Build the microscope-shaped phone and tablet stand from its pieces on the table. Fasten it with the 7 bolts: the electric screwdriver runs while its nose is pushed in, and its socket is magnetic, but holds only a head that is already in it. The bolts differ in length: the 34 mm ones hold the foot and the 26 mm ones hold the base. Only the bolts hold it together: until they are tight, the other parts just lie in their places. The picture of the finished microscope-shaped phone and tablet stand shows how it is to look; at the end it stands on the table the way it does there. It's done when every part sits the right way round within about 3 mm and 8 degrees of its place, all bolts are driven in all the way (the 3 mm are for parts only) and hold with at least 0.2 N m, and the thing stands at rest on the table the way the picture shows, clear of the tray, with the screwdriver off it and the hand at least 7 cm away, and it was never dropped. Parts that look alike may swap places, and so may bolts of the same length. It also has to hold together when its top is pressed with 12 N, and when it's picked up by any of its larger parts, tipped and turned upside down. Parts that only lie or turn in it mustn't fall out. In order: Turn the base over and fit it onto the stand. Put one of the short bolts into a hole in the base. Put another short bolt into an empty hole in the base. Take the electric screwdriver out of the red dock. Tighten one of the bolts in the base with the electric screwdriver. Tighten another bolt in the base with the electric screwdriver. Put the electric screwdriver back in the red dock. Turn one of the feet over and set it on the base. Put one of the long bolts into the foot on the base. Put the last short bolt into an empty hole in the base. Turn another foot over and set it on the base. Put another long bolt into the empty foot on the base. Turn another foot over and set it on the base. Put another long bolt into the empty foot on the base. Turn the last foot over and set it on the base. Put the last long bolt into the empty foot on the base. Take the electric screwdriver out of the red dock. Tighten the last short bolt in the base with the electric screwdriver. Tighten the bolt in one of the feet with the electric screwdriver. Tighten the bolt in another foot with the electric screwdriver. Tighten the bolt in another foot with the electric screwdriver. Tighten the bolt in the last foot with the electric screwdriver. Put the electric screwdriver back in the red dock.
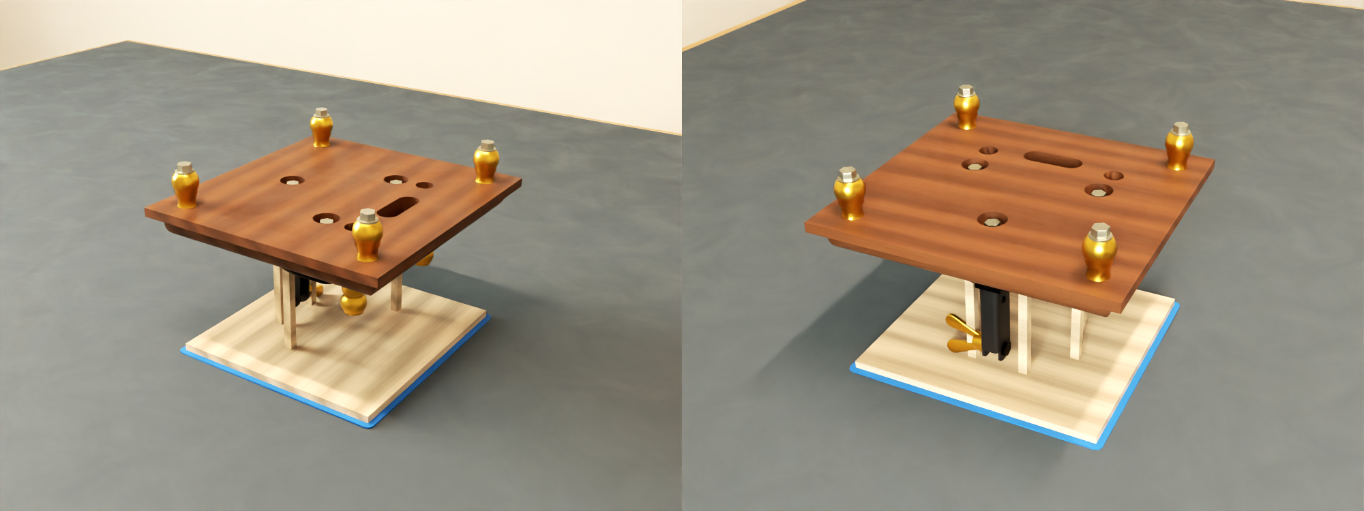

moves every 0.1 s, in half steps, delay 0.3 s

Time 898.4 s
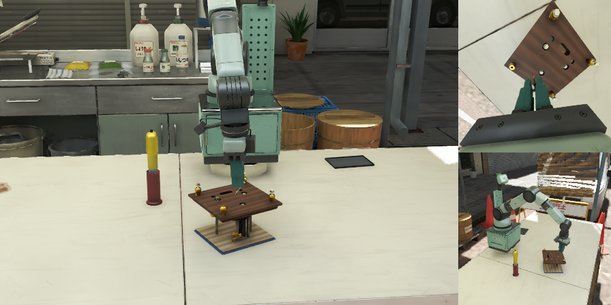C519 R509636572507600505511494599011e498531636

R497500494
hold
hold
hold
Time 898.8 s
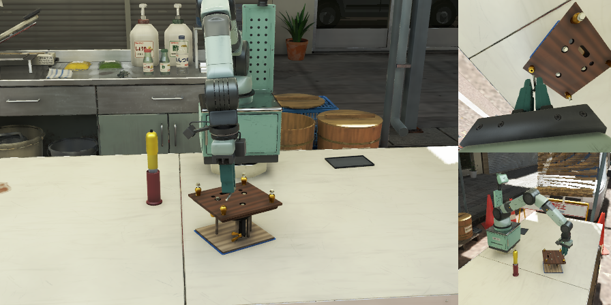C519 R505636565507600498515500599011e495534634

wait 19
R498502499
R497504501
R495506502
R493506501
R494508499
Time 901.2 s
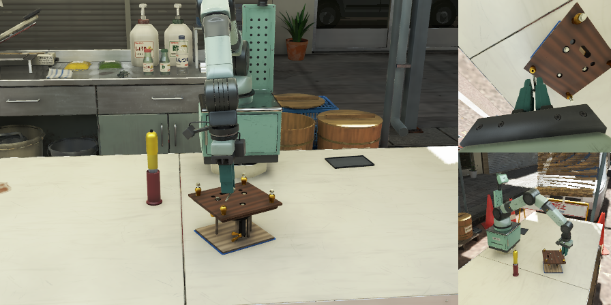C519 R505637565507600498515500599011e495534634

R495508497
R497508498
R497506501
R499506502
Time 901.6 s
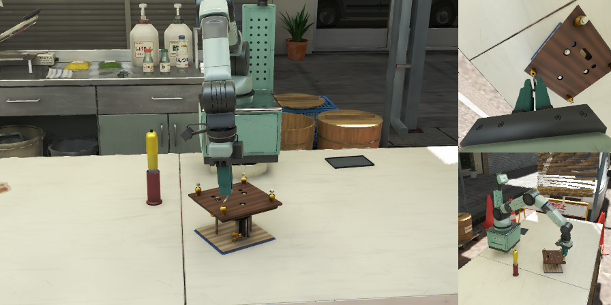C519 R503638565507600498515500599011e494535634

R500506500
hold
R502504501
R502504501
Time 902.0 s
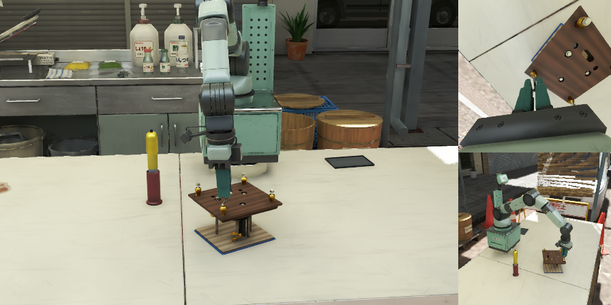C519 R503639565507600498515501599011e494536633

R500504500
hold
hold
R500500500
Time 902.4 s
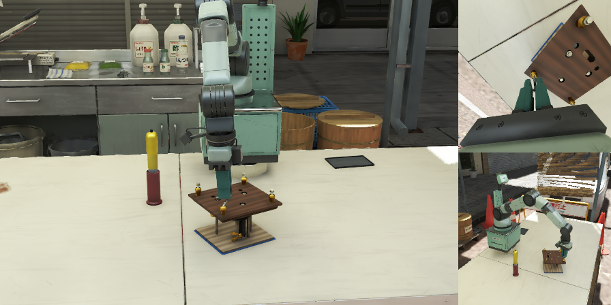C519 R503640565507600498515501599011e494536633

hold
hold
hold
hold
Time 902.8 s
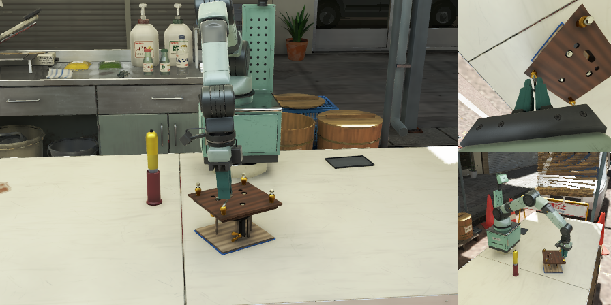C519 R503640564507600498515500599011e494536633

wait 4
R502502501
R503504499
R503504499
R502506501501500498500
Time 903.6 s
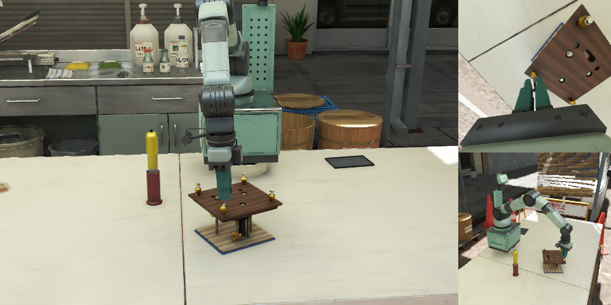C519 R503640564507600498515500599011e494536633

R502504501500500496500
R499504502498500487500
R497504501497500477500
R492502502497500469500
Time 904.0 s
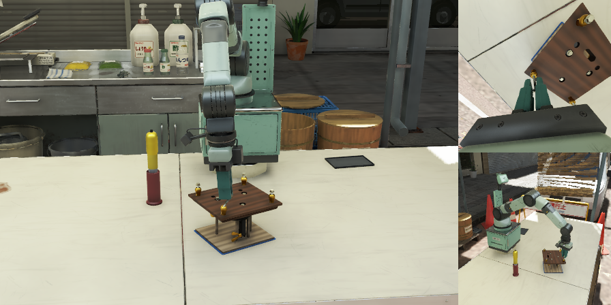C519 R503640564508600499515500599011e494536633

R492502502496500466500
R491502500496500466500
R491502500496500466500
R490500501494500465500
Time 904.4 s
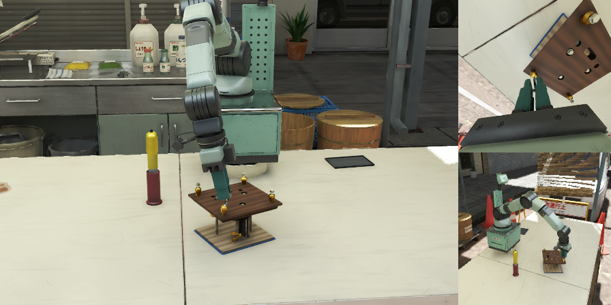C519 R502640565525597497515500599011e485537634

R492502502494500465500
R495504502497500473500
hold
hold
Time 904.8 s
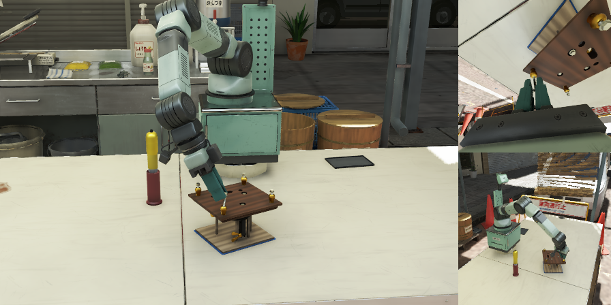C519 R501641565548587494515499599011e470543636

R500500500500500500500
hold
Re486508504
R500500500
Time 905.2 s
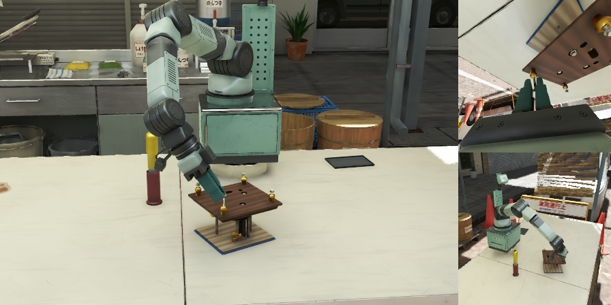C519 R500641565556583493515499599011e463547637

hold
hold
hold
hold
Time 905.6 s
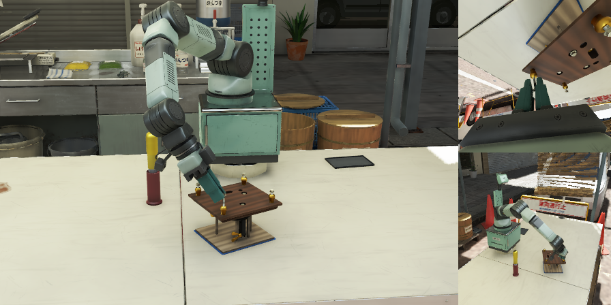C519 R500641565556583493515499599011e461548637

hold
hold
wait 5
R498502499
R498506499
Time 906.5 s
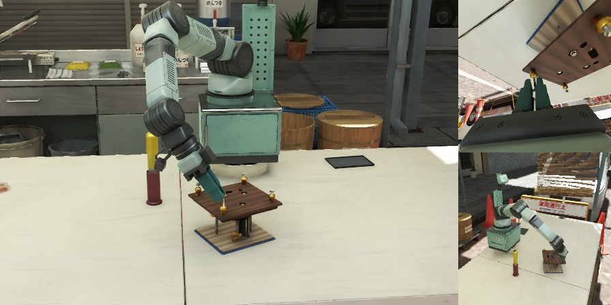C519 R500641565556583493515499599011e462548637

R500510500
R502510501
R502512501
R500510500
R500510500
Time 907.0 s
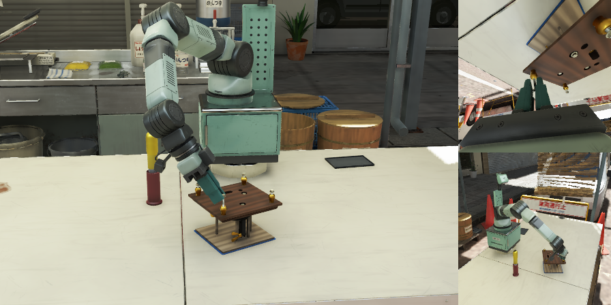C519 R500642565556583493515499599011e461549637

R500508500
R500508500
R498506499
R498506499
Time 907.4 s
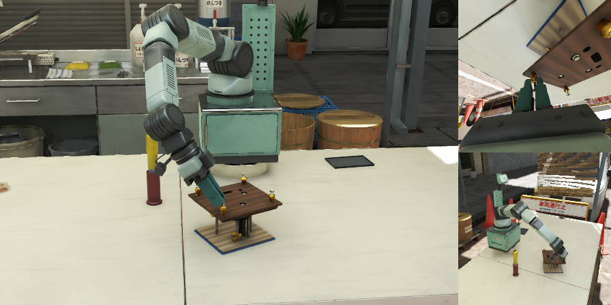C519 R500645565556583493515499599011e461550637

hold
hold
hold
hold
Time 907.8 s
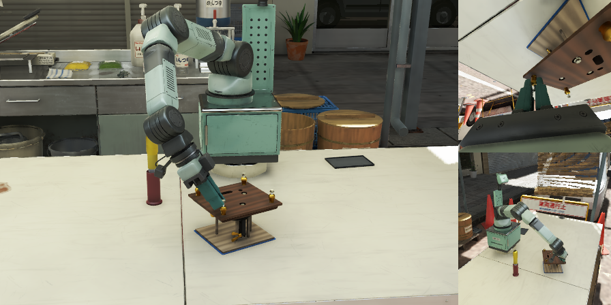C519 R500646565556583493515499599011e461551636

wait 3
R501500503
hold
R502500501
R503500499500500500514
R500500500500500500511
R500500500
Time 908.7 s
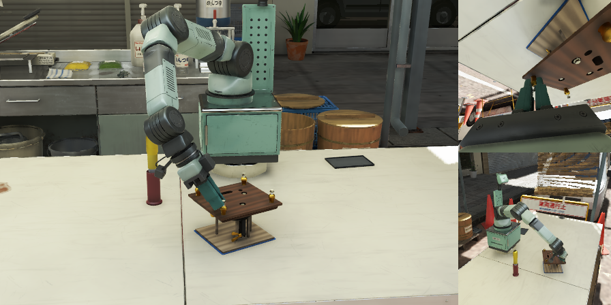C519 R500646565556583493515499599011e461551636

hold
hold
hold
hold
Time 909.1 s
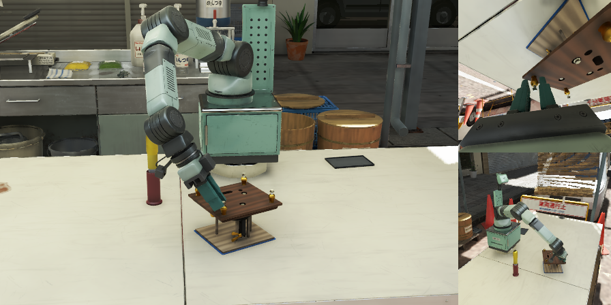C519 R500646565556583493515499599022e461551636

hold
hold
hold
hold
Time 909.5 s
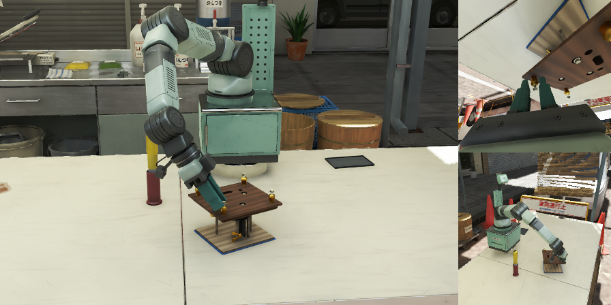C519 R500646565556583493515499599022e461551636

hold
hold
hold
hold
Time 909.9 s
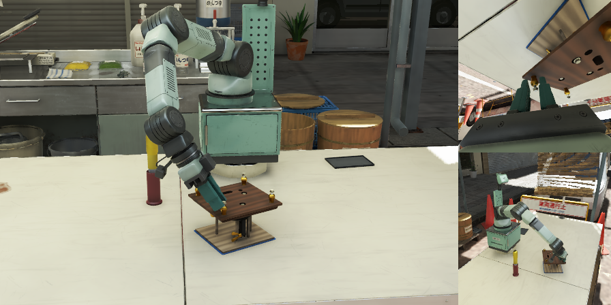C519 R500646565556583493515499599022e461551636

hold
hold
hold
hold
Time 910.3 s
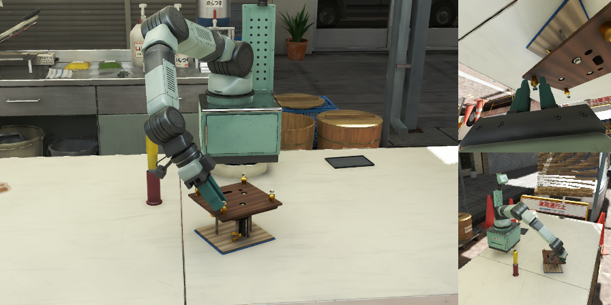C519 R500646565556583493515499599022e461551636

hold
hold
hold
hold
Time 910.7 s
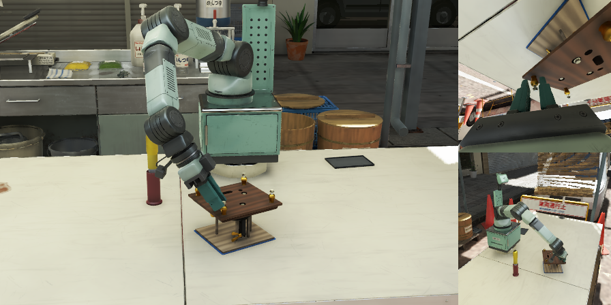C519 R500646565556583493515499599022e461551636

hold
hold
hold
hold
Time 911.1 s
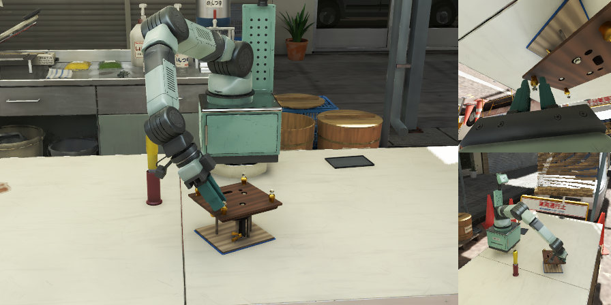C519 R500646565556583493515499599022e461551636

hold
hold
hold
hold
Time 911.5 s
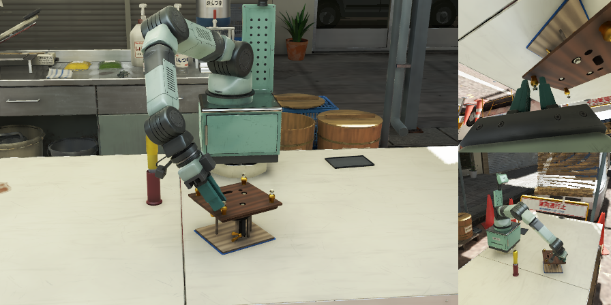C519 R500646565556583493515499599022e461551636

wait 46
R500498500
R499490502
R497480505500502500500
R487468516504512505500
R476460530508522507536
R463456546510532510500
R453460561514538512500
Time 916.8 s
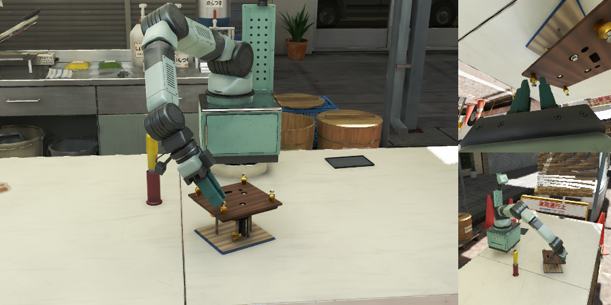C519 R500643566555583492516499599022e461550637

R450458569515538515500
R449456572515536515500
R449454575514534512500
R450456578513532510500
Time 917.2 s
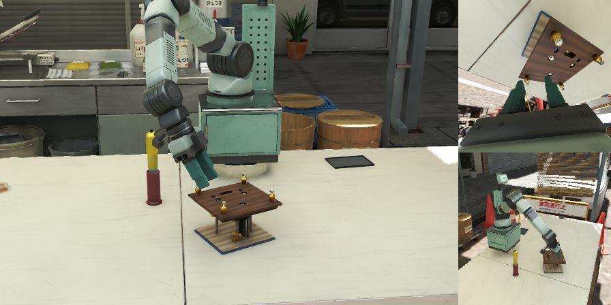C519 R491635577546588487540493592048e461534646

R447458578512532511500
R448460577514530512500
R447462576514530512500
R446466577512532511500
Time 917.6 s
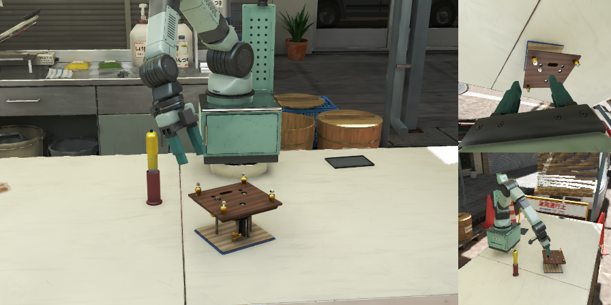C519 R480625593534593485562490578058e466517660

R444470581514534512500
R442474584514536512500
R444484584516538513500
R443494583516540516500
